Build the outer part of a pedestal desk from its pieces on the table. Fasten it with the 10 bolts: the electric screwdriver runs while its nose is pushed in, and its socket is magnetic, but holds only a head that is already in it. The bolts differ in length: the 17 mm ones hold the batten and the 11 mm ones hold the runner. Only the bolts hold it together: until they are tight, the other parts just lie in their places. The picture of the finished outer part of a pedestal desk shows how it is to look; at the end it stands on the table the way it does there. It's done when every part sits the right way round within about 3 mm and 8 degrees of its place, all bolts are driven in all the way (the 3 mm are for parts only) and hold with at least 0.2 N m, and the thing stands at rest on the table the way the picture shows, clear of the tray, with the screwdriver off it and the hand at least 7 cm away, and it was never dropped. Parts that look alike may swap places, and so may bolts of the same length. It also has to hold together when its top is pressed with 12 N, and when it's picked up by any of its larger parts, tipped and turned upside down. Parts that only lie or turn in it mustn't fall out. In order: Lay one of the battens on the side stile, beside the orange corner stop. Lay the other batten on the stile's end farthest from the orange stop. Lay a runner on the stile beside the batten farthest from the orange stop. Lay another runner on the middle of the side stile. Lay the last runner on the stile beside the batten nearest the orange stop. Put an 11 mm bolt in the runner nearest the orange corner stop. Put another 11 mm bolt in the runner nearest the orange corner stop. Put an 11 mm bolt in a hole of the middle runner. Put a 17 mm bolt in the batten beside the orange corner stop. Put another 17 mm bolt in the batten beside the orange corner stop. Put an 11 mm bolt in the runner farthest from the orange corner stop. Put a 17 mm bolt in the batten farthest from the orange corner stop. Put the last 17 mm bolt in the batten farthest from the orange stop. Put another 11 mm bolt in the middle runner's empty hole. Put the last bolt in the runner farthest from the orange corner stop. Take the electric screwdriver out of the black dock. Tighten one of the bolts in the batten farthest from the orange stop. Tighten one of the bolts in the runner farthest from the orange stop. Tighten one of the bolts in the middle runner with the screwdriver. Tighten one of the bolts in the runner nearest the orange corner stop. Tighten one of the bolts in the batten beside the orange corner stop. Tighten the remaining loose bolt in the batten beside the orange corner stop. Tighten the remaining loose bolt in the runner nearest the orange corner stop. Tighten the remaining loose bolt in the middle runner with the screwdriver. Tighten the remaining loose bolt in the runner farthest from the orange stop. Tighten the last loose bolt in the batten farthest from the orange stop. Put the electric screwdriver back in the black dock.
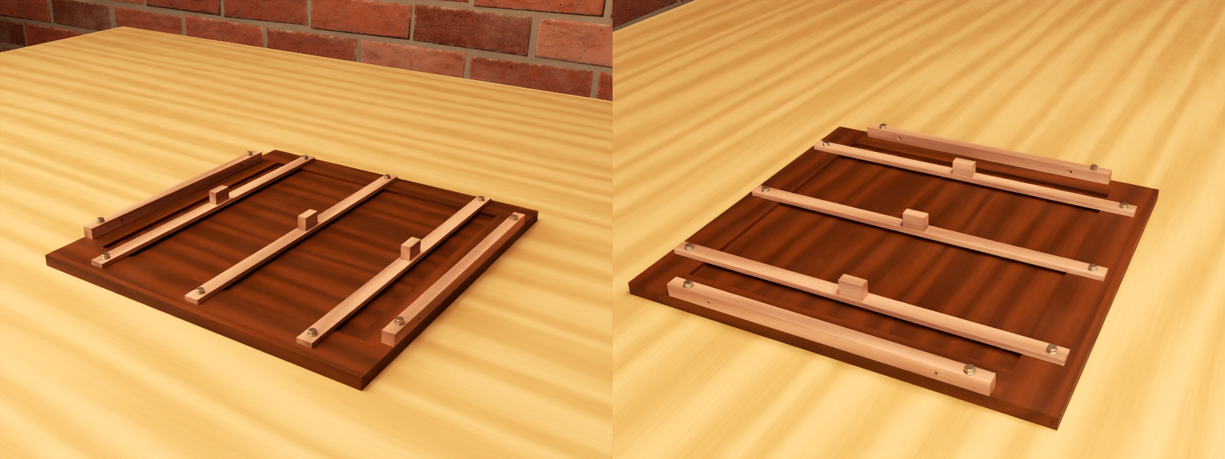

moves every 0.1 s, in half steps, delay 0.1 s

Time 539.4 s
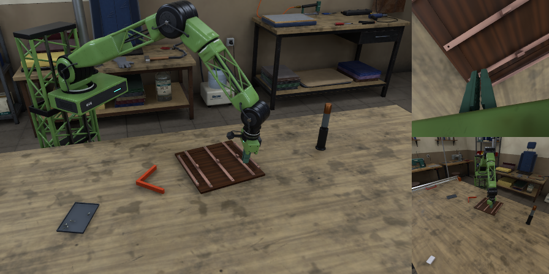C530 R538706547493599511482488598006e469564582

R531516478495488470500
R518520490497494484500
R507518496499496493500
R502510499
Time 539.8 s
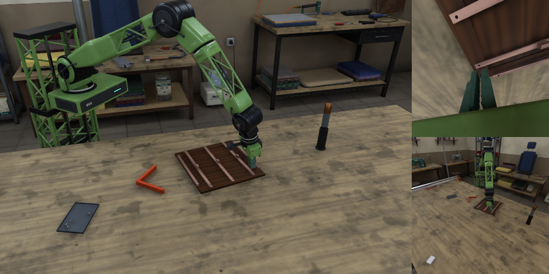C530 R545709542515599508469497595006e467563579

hold
hold
R498500501
hold
hold
